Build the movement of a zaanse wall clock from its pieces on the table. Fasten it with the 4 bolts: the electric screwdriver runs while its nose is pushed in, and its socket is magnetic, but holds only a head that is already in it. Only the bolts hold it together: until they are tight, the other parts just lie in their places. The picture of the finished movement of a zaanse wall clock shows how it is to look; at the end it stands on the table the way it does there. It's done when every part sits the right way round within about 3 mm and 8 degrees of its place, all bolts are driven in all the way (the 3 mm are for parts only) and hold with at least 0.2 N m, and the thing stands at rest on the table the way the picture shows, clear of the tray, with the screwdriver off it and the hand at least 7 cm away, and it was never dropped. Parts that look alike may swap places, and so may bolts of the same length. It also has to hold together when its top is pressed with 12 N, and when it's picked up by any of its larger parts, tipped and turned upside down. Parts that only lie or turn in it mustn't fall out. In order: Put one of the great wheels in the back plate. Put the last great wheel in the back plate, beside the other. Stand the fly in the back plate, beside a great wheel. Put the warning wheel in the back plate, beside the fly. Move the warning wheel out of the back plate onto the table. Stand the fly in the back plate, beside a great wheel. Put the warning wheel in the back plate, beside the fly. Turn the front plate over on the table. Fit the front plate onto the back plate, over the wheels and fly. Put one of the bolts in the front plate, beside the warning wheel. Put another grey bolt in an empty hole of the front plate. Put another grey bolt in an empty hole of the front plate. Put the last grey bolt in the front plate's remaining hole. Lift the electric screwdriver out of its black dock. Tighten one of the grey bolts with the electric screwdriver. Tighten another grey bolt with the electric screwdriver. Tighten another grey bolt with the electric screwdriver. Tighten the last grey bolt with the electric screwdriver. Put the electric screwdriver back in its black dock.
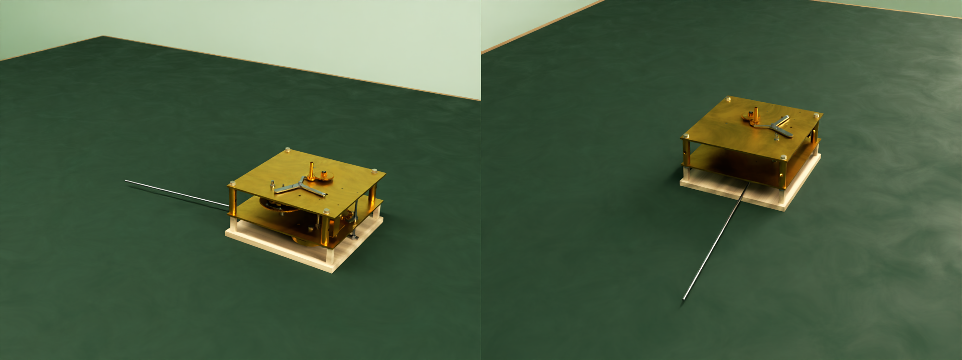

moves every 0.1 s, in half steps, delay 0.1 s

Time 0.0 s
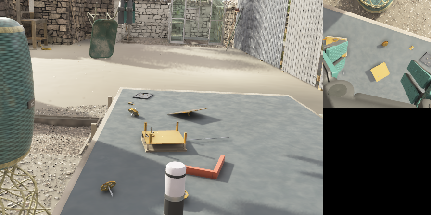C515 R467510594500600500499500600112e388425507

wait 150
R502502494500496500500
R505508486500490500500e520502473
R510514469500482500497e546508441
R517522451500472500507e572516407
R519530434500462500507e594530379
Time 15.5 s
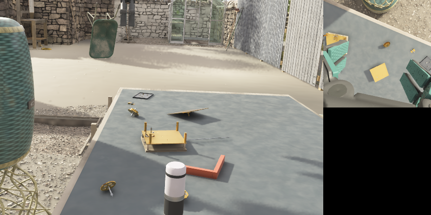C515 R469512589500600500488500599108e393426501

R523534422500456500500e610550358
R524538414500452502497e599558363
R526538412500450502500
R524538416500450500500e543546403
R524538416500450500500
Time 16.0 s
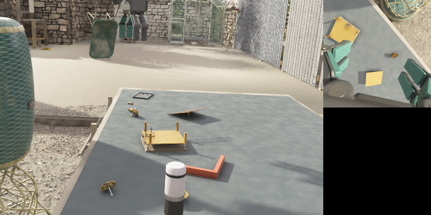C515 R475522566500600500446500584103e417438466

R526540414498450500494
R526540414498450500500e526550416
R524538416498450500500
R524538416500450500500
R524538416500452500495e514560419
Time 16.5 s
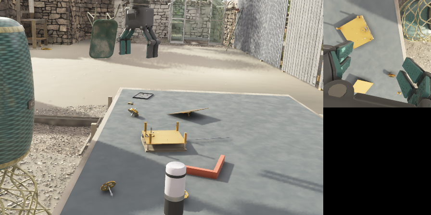C515 R483534543500600500413500549097e425452441

R524538418498452500500
R526538418498450500500
R524538418500450500497e503562426
R522538414500450500494
R526538414498450498500
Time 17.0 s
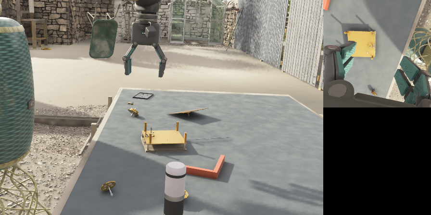C515 R489544519499600501400499503086e428469419

R526538416498450498500e492564436
R524538416498450500497
R526538414500450500494
R524536414500450500500
R524536416498450498500e480558449
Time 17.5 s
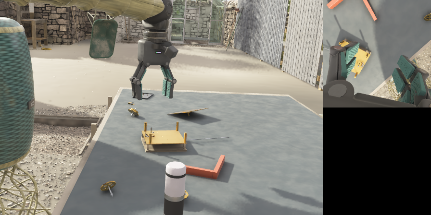C515 R497556493499600501413500451080e423490398

R524538418498450498500
R524540418498450500495
R524538418498450500500
R524536416500450500497e477554461
R524538416500450500500
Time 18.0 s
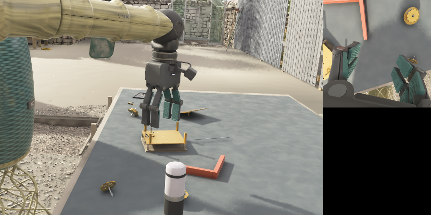C515 R503566471500600500442500419072e418501389

R526540414500450498500
R524538416498450498500
R523538422498454498495e480540477
R523542430498458500500
R520544444498466500500
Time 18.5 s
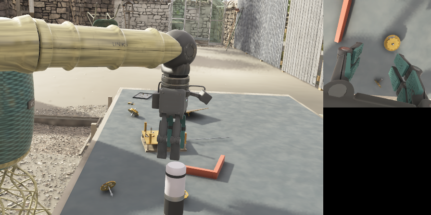C515 R510577448500600500485500401067e412514380

R511538463500476498500
R505530480500486498500
R501522492
R500514500
hold
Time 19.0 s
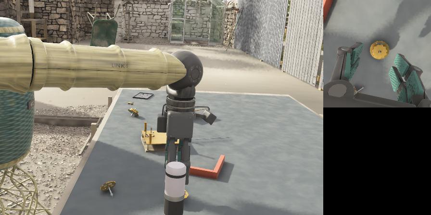C515 R513586440500600500501500400067e410520378

hold
hold
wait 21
R500500502500500500495
R502504500
R504510498500500500489
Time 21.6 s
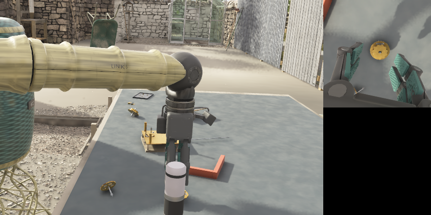C515 R512587441500600500501500400066e410520378

R504516498
R504522498500500500496
R506524496
R504524498
R502520500e504512498
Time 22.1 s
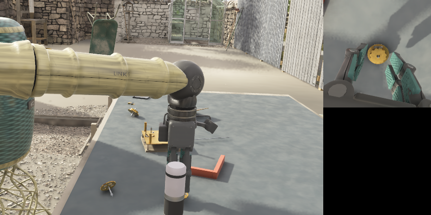C515 R514592439500600500501500400050e411521378

R500514500
R500510500
R500504502
R500500502
hold
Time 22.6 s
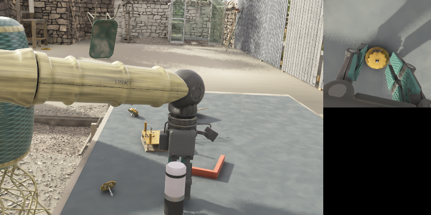C515 R514596439500600500501500400050e412522378

hold
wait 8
R500500502500500500476
hold
hold
hold
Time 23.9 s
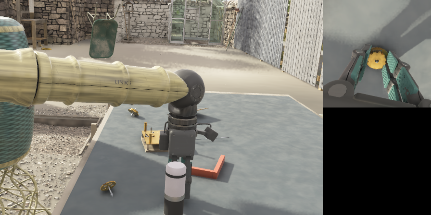C515 R514596439500600500501500400035e412522378

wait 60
R500498500
R498494500
R498488504
R499480514498504500500
R500472528498508500500
R499468546500512500500
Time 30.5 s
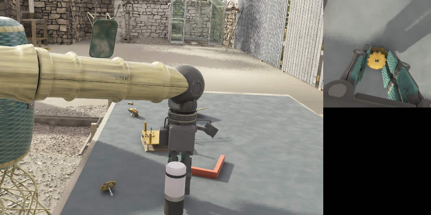C515 R514593441500600500498500400035e412521378

R496466562502518500500
R495466579500522500500e530474524
R496466588500524500500
R494468591502526500500
R494468589502528500500
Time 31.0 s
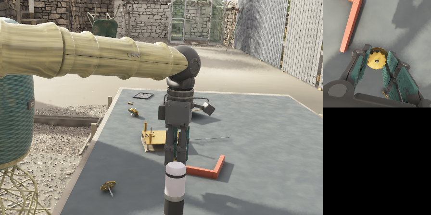C515 R513584461500600500479500402035e420514384

R494468589502526500500e537466536
R494470591502526498500
R494472591502526500500
R494476589502526500500e539466545
R494484591502526500500
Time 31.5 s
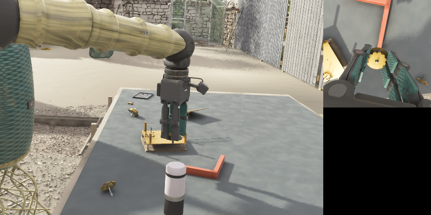C515 R512576486501600501455501411035e430503396

R494490591502528500500e542470551
R494494591502528500500
R494498591502526500500
R496500586502524498500e538476557
R495504579502524498500
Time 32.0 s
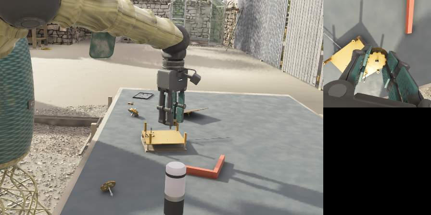C515 R510574511502600501433502426035e442494411

R496516562502520500500
R497524544502512500500
R500530524502506500500e519510515
R499530510
R498526502500502500500
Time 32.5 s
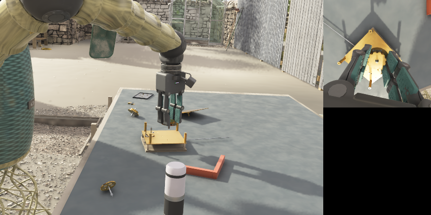C515 R510580524502600502424503435035e450491422

R500516500
hold
R500500500
hold
hold
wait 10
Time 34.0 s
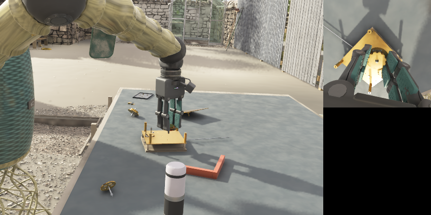C515 R510583524502600502424503436035e451492422

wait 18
R500502502
R498506502
R498512500
R498514498
R498514498
R498512500500498500500
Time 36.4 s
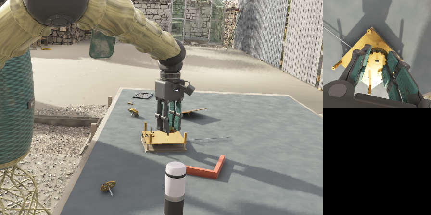C515 R509586524502600502424503436035e452493422

R500508500
R500506500
hold
hold
hold
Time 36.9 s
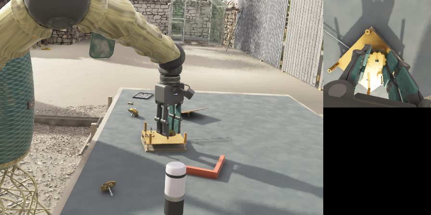C515 R509588523502600502424503435035e452494422

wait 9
R500500502
R500502502
Re502508496
R500502500
R500502500
hold
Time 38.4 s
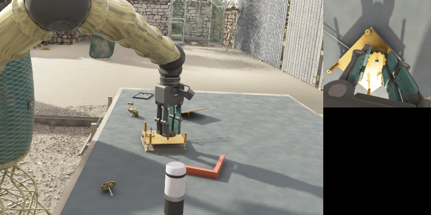C515 R509589524502600502424503435035e452495422

R500502500
hold
R500502500
R500502500
R500504500
R500500500
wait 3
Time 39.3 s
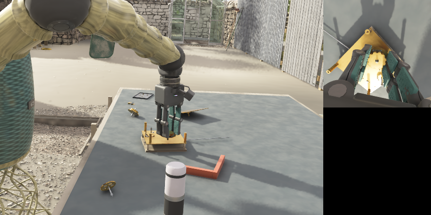C515 R509589524502600502424503435035e452495422

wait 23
R500500500500500500515
R500500502500500500506
hold
hold
hold
hold
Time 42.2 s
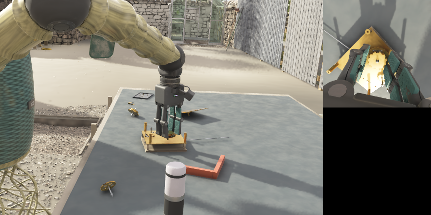C515 R509589524502600502424503435041e453495422

R500500500500500500506
hold
hold
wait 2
R500496500
R500494500
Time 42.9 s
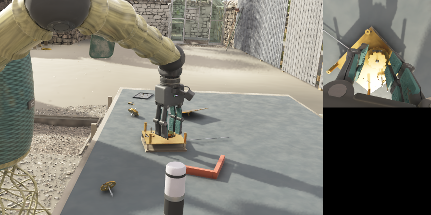C515 R509589524502600502424503435047e453495422

R498490502
R498484502500500500507
R500476500
R500468500500500500507
R500466500
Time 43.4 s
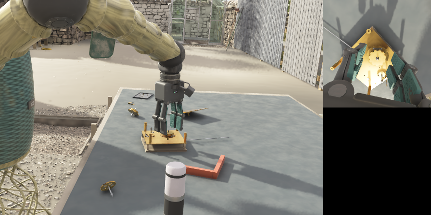C515 R509586524502600502424503435054e451493422

R500470500
R498480500
R498492502e500502498
R500498502
hold
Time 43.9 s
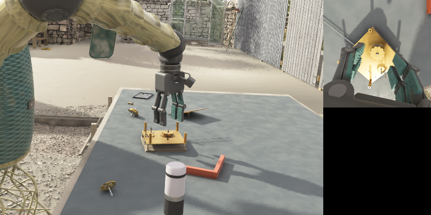C515 R509579524502600502424503435060e449491422

hold
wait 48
R500498500
hold
R500496500
hold
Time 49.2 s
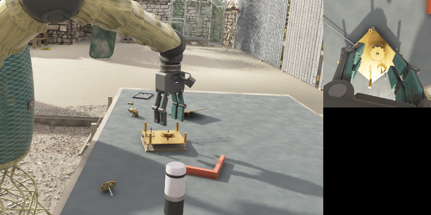C515 R509579524502600502424503435060e450491422

R500496502
hold
hold
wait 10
B500500501
R500500506 B500500508
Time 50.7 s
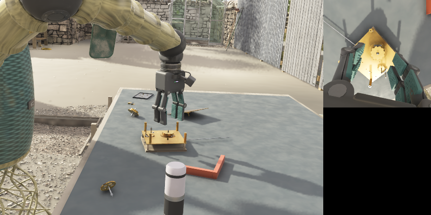C515 R509578524502600502424503435060e450491422

R504500522500496500500 B500500520
R505500548500492500500 B500500534
R505500564498490500500e530496549 B500500547
R503498568498490500500 B500500557
R498498562500490500500 B500500565
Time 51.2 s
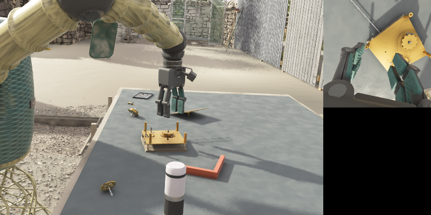C515 R511578549502600502435503424060e465490441

R494500550500492498500 B500500570
R493500537500494498500e510502530 B500500572
R494498521 B500500571
R497500505 B500500567
R503498490 B500500559
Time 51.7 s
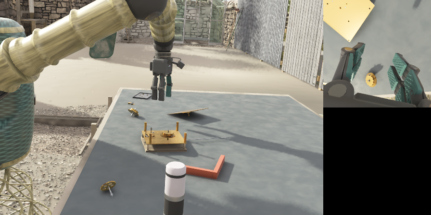C515 R501578605501600502463503407060e491490488

R509498474500504500500 B500500549
R517500457502508501500 B500500537
R524500447502510501500 B500500523
R527498440500510500500e501508438
R528498440500510500500
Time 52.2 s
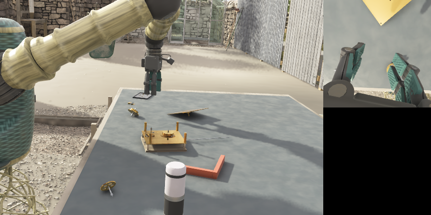C515 R494578623501600503474503404060e498489505

R522500451500510500500
R513500470
R504500488
hold
hold
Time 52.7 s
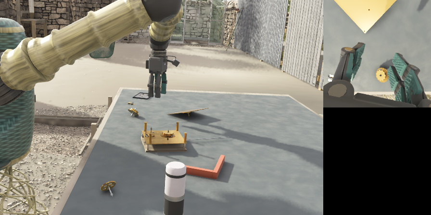C515 R498578613501600503468503405060e498490494

R500500500500502500500
hold
hold
hold
hold
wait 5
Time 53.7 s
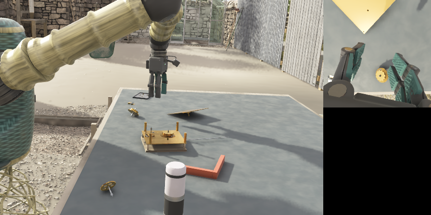C515 R499578612501600503467503406060e498490494

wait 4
R497500501499506502500
R496502503496514503500
R494502504493524505500
R488504505489534508504
R485506508484546510500e497486541
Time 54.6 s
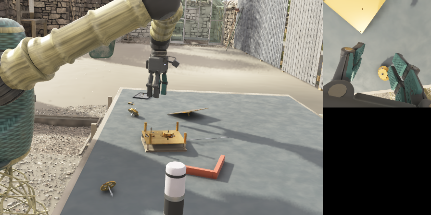C515 R498579613498600499454498411060e498489497

R485506508479552510500
R484506510479554507500
R482506509479554505500e491486549
R483506507478554505500
R486508506476552504500
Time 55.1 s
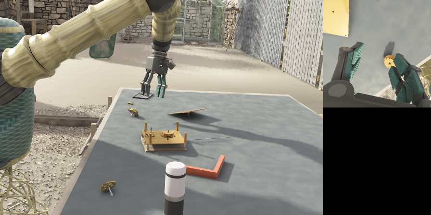C515 R493581615486598485418480446064e496485509

R484506510474552503500
R482506509473552500500e488488555
R485508508471550499500
R486508506470550498500
R482506509469550496500
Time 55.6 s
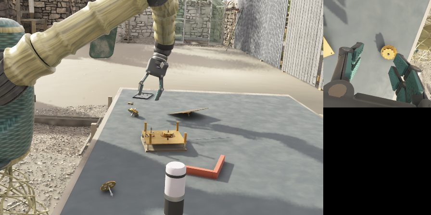C515 R489583617474592470404472499064e492480524

R482504509468548493504e482490558
R484506510466546492500
R485508508466546492500
R482510504467540490497
R482514500471534490500
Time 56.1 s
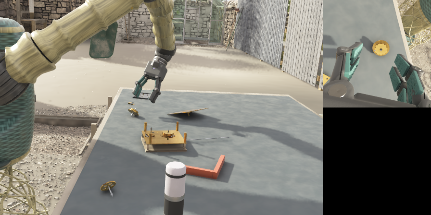C515 R484585619463582456414487549068e487477541

R482518496479526492500
R487520491485516495500e496506516
R489518490492508498500
R491514491
R494508495500500500504
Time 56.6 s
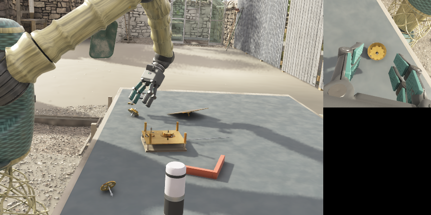C515 R481590618459577451424500565065e484478549

hold
R500500500500500500496
hold
hold
hold
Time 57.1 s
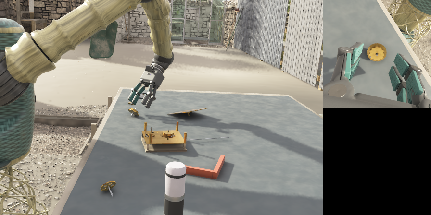C515 R480590617459577451424500565066e484478548

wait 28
R499500502500500500495
R498502499500498500500
R496506496500498500491
R493512492
R492518489500498500497
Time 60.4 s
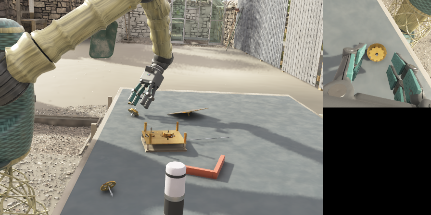C515 R479591617459577451423500564055e484478548

R490520488
R488520487500498500500
R490516488
R493512492
R496508496
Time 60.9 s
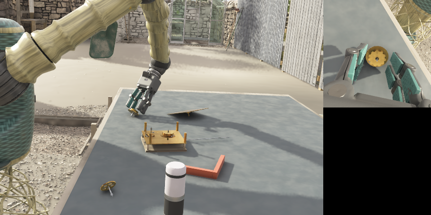C515 R477596614460577450422500563050e485478548

R497504496
R498502499
hold
hold
hold
hold
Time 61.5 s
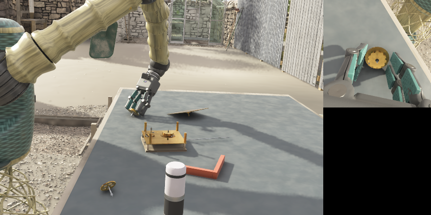C515 R476597613460577450422500563050e485479548

hold
hold
R498500499
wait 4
R500500500500500500476
hold
hold
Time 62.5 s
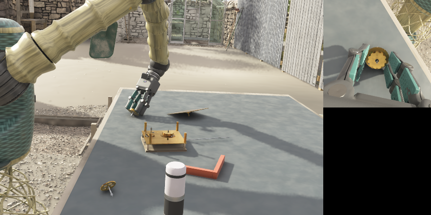C515 R476597613460577450422500563035e485479548

hold
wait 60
R500496500
R500490500
R503480490503498499500
R508472479505496498500e501480462
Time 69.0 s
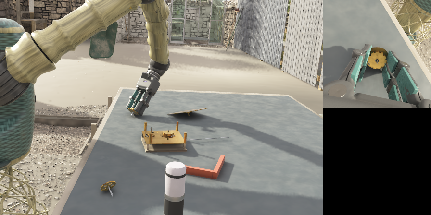C515 R476597613460577450422500563035e485478548

R516466463513494497500
R522460446517490497500
R528458431521486495500
R532456422521484493500e494468374
R534456419523484494500
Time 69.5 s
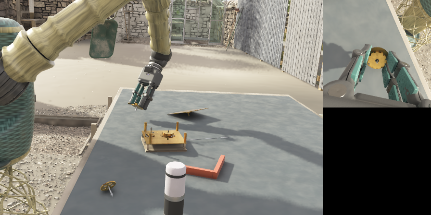C515 R481587601466584458417495556035e484469528

R537458416523482494500
R536460415521482493500e483488364
R533464416521482490500
R536472415521480490500e477510361
R537478413521480490500
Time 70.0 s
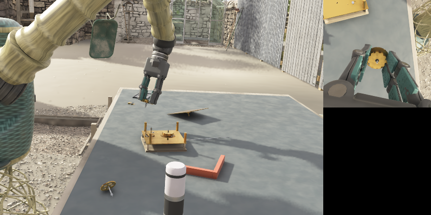C515 R491576577479594474409490539035e480465489

R537488411520480487500e475536358
R536494411520480487500
R537498413520480487500
R536502415518480487500e468570368
R529512428513484488500
